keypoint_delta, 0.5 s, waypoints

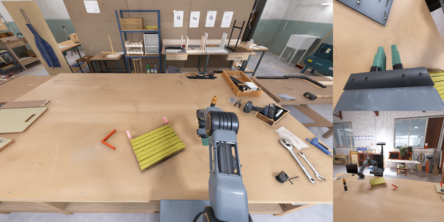R 258 666 464, 12 75 -65, -57 -48 -67, 17. Base. Camera 1507, 0 65 76, 100 0 0

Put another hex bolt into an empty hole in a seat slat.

R557539477542444455518464473 B500500500
